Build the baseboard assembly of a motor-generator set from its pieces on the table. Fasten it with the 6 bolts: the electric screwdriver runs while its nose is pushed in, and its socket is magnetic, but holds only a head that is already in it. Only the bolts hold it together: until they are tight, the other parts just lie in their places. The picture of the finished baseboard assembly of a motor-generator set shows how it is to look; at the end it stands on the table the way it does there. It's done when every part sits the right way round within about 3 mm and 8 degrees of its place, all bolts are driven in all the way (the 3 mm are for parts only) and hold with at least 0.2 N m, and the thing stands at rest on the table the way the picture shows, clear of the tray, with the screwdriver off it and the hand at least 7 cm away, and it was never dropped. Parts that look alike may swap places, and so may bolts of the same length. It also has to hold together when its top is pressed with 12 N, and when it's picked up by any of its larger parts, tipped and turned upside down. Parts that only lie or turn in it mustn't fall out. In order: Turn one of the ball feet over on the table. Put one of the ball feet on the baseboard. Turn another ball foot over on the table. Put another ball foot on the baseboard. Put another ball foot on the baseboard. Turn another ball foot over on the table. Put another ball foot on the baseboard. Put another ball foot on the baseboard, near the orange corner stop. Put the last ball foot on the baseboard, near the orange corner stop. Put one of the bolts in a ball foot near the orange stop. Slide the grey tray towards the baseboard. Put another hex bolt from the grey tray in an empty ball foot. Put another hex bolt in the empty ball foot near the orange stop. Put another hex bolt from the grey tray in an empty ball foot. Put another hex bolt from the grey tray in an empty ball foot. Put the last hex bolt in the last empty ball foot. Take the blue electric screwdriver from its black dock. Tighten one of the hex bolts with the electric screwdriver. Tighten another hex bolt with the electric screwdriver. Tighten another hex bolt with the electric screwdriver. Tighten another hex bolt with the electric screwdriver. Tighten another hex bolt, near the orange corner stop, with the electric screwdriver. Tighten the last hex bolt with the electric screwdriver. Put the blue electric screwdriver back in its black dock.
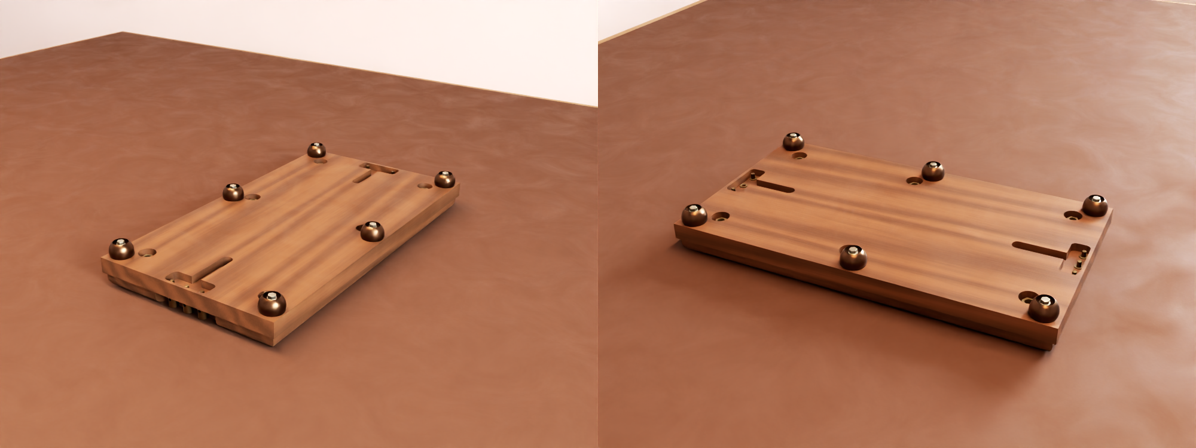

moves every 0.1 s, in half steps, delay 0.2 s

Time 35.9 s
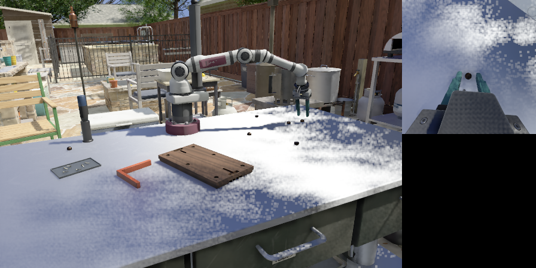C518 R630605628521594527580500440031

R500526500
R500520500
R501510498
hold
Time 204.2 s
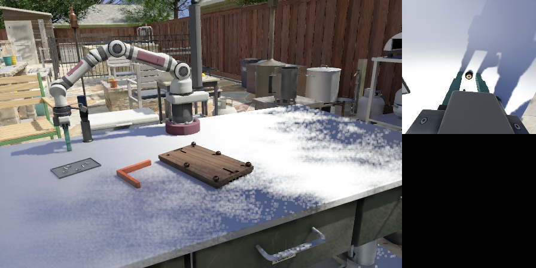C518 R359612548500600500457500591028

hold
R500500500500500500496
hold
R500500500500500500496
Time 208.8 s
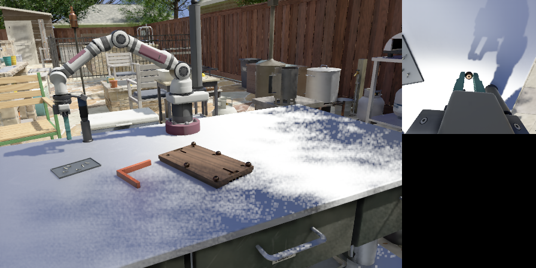C518 R365597545498600499456500590019

R602498457501488498500
R605502456500488497500
R606502457500488497500
R607500460500488497500
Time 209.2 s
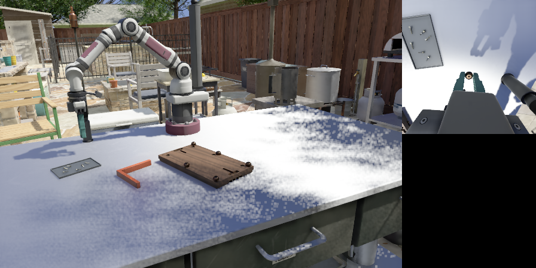C518 R385595536498600500449499586019

R607500463500488497500
R606500465500488497500
R607500466500486497500
R610500466500486497500
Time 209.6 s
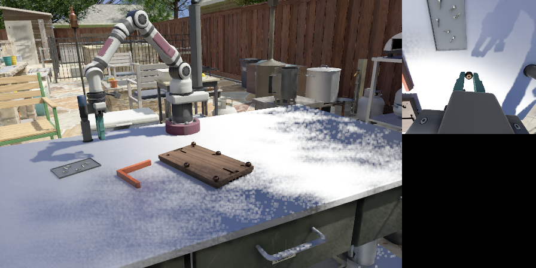C518 R406595529498600500442499582019

R609502464500486497500
R607502466501484496500
R606502465501484496500
R607500463498484496500
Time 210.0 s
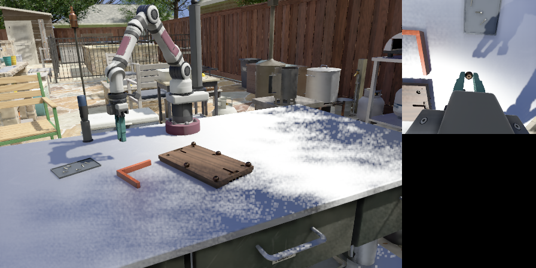C518 R425595522498600500436498576019

R605500462498484496500
R605500459500484497500
R599506457500484497500
R590516459500486497500
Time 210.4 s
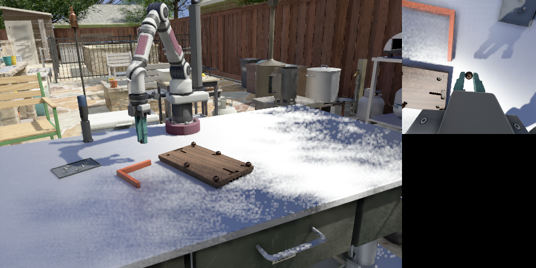C518 R449595514498600500426498568019

R566526469500490497500
R537532483
R512528494497498497500
hold
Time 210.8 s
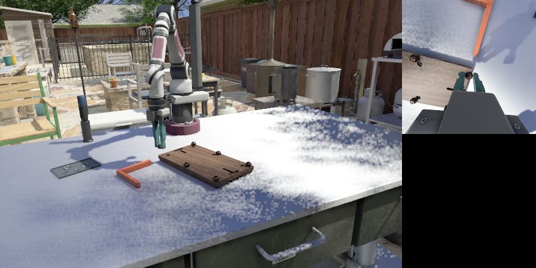C518 R463599508499600501422498562019

hold
R500500500
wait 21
R500506500
R500516500
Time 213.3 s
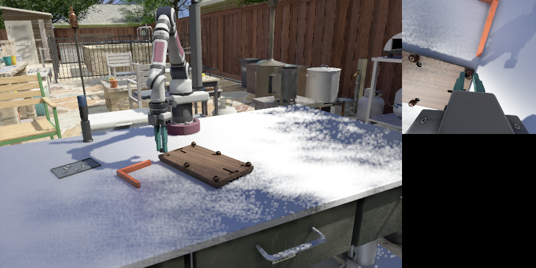C518 R463602508499600500421500562019

R500516500
R500512500
R500508500
R500506500
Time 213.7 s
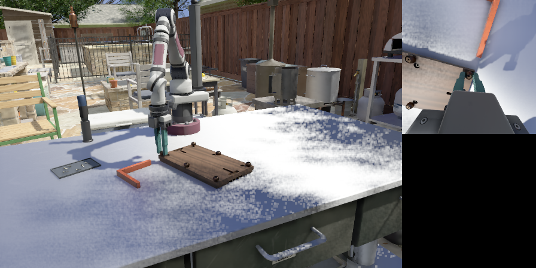C518 R463604508499600500421500562019

hold
R500502500500500500515
R500502500500500500510
hold
hold
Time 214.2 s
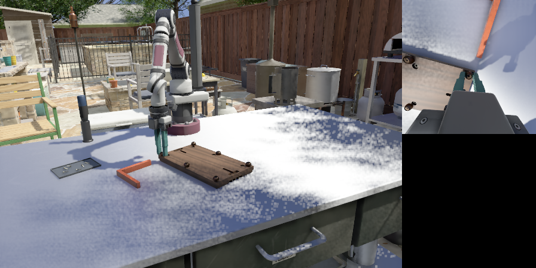C518 R463605508499600500421500562019

hold
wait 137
R500490500
R500476500500500500504
R489460501501510498500
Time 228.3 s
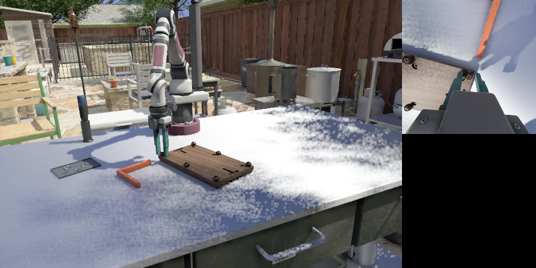C518 R463605508499600500421500562029

R472450503501524498500
R452458502501540496500
R435476501502552494500
R422492501503558493500
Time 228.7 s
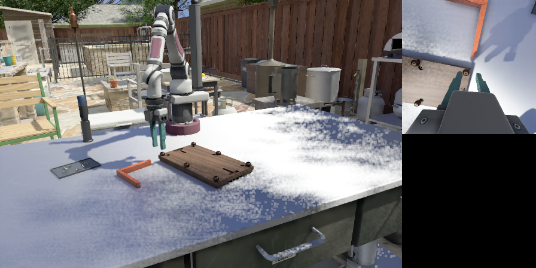C518 R458596508501600500432501573033

R419500501502560494505
R419502499502562494500
R414502498502562494500
R409502495501562493500
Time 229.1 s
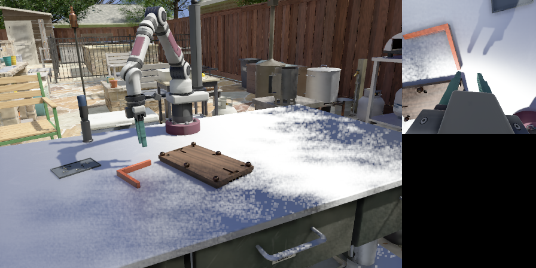C518 R442595508507600500468502595038

R406502496499562494505
R401502495501562496500
R396502495501562496500
R391502494499562494500
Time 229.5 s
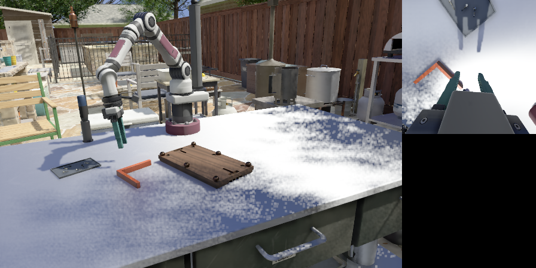C518 R425595507511599497506502600043

R389502498498560496505
R388502499498558496500
R388502499498556496500
R392504500498552496500
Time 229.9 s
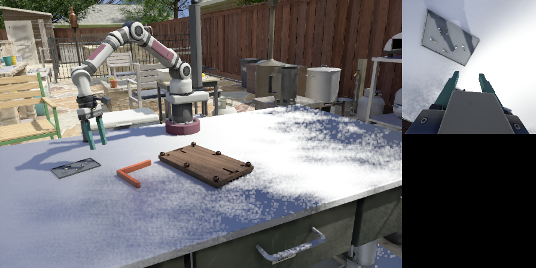C518 R400595507514599491552500586048

R402508503497546497500
R428516503498532499500
R459524500499518502504
R483522499
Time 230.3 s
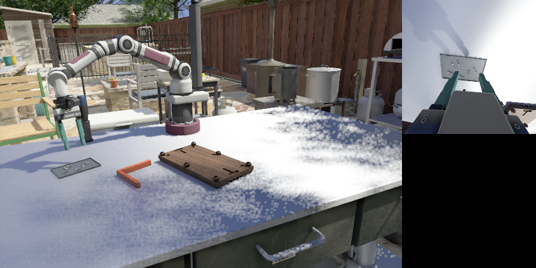C518 R382596508514598486575499567048

R494512498499502502500
hold
hold
hold
